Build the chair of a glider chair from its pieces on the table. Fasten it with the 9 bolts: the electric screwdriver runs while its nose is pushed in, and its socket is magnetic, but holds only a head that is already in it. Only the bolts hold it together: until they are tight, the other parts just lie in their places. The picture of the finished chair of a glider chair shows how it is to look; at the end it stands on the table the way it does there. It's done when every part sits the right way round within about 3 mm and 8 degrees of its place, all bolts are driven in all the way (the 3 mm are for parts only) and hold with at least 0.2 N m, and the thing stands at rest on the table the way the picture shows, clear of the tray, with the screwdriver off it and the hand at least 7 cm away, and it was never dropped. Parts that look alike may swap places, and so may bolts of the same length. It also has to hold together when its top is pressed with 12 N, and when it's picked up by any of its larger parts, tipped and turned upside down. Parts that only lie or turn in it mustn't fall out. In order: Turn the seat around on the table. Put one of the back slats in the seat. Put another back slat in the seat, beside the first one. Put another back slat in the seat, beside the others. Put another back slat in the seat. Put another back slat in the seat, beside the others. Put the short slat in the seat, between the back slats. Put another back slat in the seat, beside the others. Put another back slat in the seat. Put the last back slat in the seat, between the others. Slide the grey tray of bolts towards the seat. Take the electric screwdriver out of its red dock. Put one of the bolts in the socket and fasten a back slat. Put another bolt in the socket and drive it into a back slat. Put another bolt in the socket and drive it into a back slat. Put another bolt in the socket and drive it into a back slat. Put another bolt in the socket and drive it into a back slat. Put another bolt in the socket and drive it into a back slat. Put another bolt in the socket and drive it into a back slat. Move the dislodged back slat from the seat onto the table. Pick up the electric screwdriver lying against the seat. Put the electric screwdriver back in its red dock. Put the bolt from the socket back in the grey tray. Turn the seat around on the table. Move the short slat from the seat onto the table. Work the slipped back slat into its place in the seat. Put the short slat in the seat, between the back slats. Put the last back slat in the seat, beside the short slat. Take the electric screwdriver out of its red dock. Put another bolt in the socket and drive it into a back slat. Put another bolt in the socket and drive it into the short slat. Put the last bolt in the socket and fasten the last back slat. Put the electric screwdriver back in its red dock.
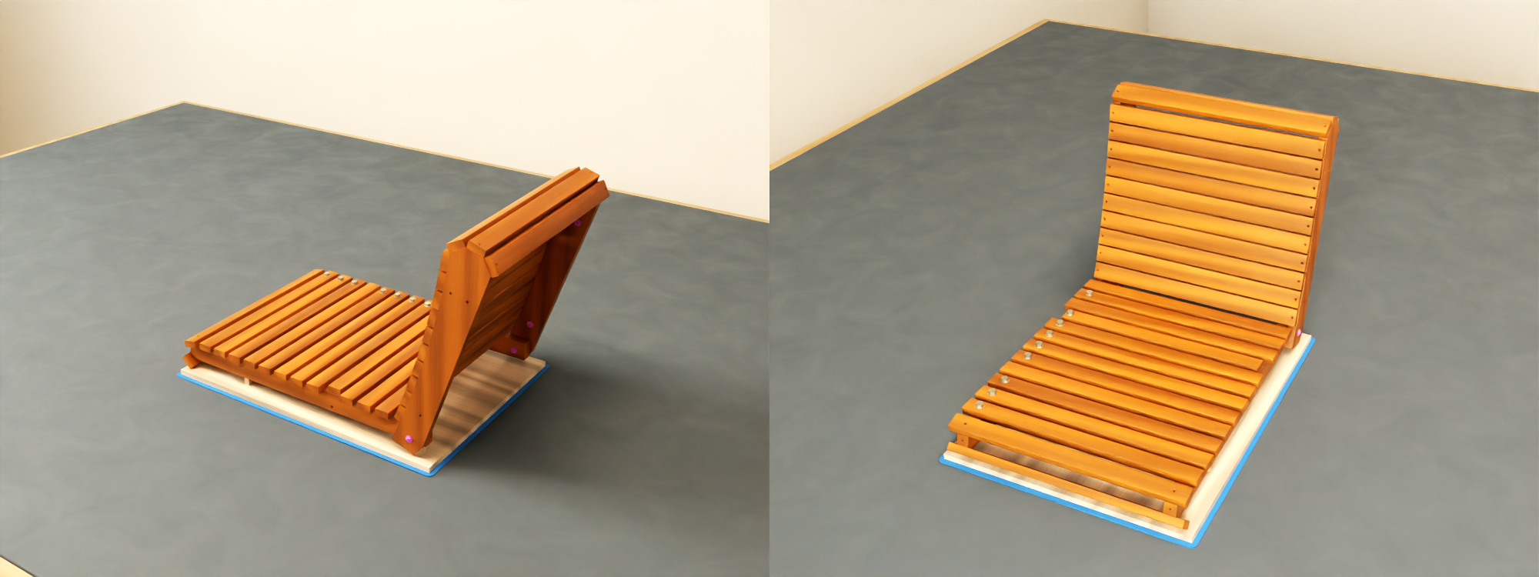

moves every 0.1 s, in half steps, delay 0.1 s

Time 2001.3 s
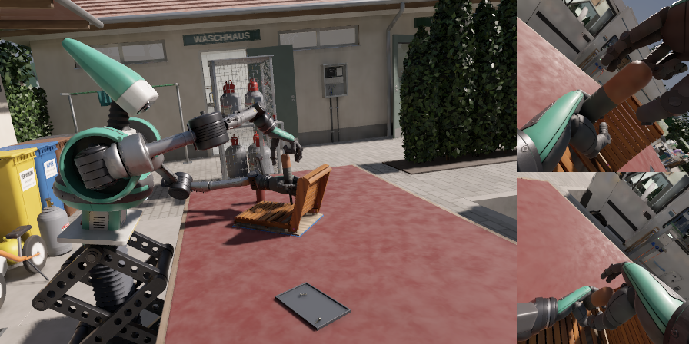C513 R523568578500600500597500526076t515502624i524592625m506593625r491540566l478539560e466525492 L529590561525506403403499475001t517465606i518441608m506457575r490460566l479461560e410593617

hold
hold
hold
hold
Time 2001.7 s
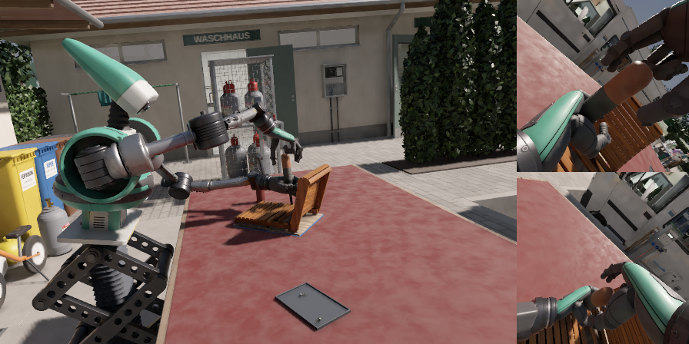C513 R523568578500600500597500526076t515502624i524592625m506593625r491540566l478539560e466525492 L529590561525505403403498475001t517465606i518441608m506457575r490460566l479461560e410593617

hold
hold
hold
hold
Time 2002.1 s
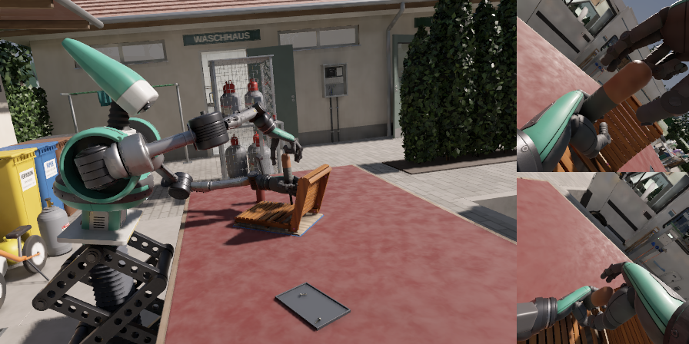C513 R523568578500600500597500526076t515502624i524592625m506593625r491540566l478539560e466525492 L529590561525505403403498475001t517465606i518441608m506457575r490460567l479462560e410593617

hold
hold
hold
hold
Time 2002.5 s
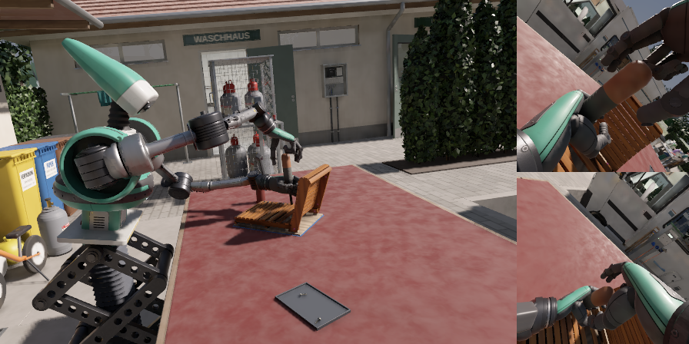C513 R523568578500600500597500526076t515502624i524592625m506593625r491540566l478539560e466525492 L529590561525505403403498475001t517465606i518441608m506457575r490460566l479461560e410593617

hold
hold
hold
hold
